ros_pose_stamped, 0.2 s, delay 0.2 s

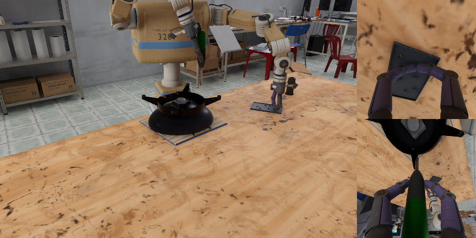R 493 -10 292, 12 36 -93, -93 38 2, 27, tips 0 -22 146, 0 22 146. L 490 395 5, 1 0 -100, 95 -31 1, 0, tips 0 7 130, 0 -6 130. Base. Camera 1518 -424 542, -86 26 -43, 30 96 0
right_pose: {position: {x: 0.4927, y: -0.0104, z: 0.2922}, orientation: {x: -0.545, y: 0.816, z: 0.117, w: 0.153}}
right_gripper: {position: 0.0268}
right_thumb: {thumb_x: 0.0000, thumb_y: -0.0217, thumb_z: 0.1456}
right_index: {index_x: 0.0000, index_y: 0.0217, index_z: 0.1461}
left_pose: {position: {x: 0.4897, y: 0.3949, z: 0.0050}, orientation: {x: 0.810, y: 0.587, z: 0.004, w: 0.001}}
left_gripper: {position: 0.0000}
left_thumb: {thumb_x: 0.0000, thumb_y: 0.0066, thumb_z: 0.1296}
left_index: {index_x: 0.0000, index_y: -0.0065, index_z: 0.1303}
base: {forward: 0.0000, left: 0.0000, turn_left: 0.000}

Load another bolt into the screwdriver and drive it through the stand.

right_pose: {position: {x: 0.4355, y: 0.0122, z: 0.3100}, orientation: {x: -0.602, y: 0.766, z: 0.166, w: 0.151}}
right_gripper: {position: 0.0120}
right_thumb: {thumb_x: 0.0000, thumb_y: 0.0054, thumb_z: 0.1335}
right_index: {index_x: 0.0000, index_y: -0.0182, index_z: 0.1241}
left_pose: {position: {x: 0.4786, y: 0.3576, z: 0.0358}, orientation: {x: 0.784, y: 0.617, z: -0.015, w: 0.070}}
left_thumb: {thumb_x: 0.0000, thumb_y: 0.0001, thumb_z: 0.1256}
left_index: {index_x: 0.0000, index_y: 0.0045, index_z: 0.1232}
base: {forward: 0.0000, left: -0.0002, turn_left: 0.000}
